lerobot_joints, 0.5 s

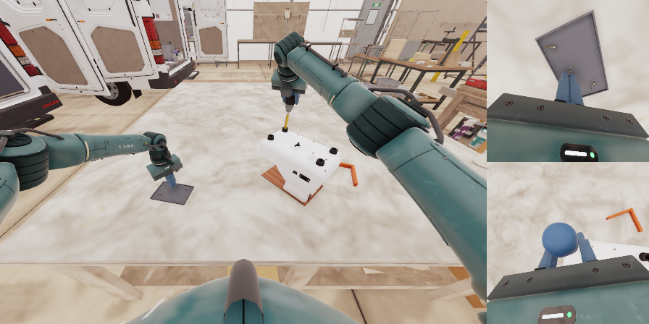R joints 94 4 -65 34 40 -85 54, 734 -178 323, 54 -30 -79, -49 -87 0, 36. L joints 91 34 -122 60 -71 64 -115, 574 295 29, -1 -3 -100, -68 73 -1, 2. Torso joints 358. Base. Head 0 40. Camera 114 0 535, 77 0 -64, 0 -100 0
{"right_j1.pos": 94.1, "right_j2.pos": 4.3, "right_j3.pos": -64.8, "right_j4.pos": 34.3, "right_j5.pos": 39.6, "right_j6.pos": -85.4, "right_j7.pos": 53.6, "right_grip.pos": 33, "left_j1.pos": 90.7, "left_j2.pos": 33.5, "left_j3.pos": -121.7, "left_j4.pos": 60.2, "left_j5.pos": -70.9, "left_j6.pos": 63.6, "left_j7.pos": -115.2, "left_grip.pos": 2, "t1.pos": 357.7, "forward.pos": 0.0, "left.pos": 0.0, "turn_left.pos": 0.0, "pan.pos": 0.1, "tilt.pos": 40.0}

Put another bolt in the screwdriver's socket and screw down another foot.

{"right_j1.pos": 97.0, "right_j2.pos": 6.8, "right_j3.pos": -62.0, "right_j4.pos": 41.6, "right_j5.pos": 42.1, "right_j6.pos": -90.3, "right_j7.pos": 48.7, "right_grip.pos": 24, "left_j1.pos": 90.6, "left_j2.pos": 33.0, "left_j3.pos": -112.6, "left_j4.pos": 55.3, "left_j5.pos": -57.2, "left_j6.pos": 74.0, "left_j7.pos": -115.2, "left_grip.pos": 0, "t1.pos": 357.9, "forward.pos": 0.0, "left.pos": -0.2, "turn_left.pos": 0.0, "pan.pos": 0.1, "tilt.pos": 40.0}
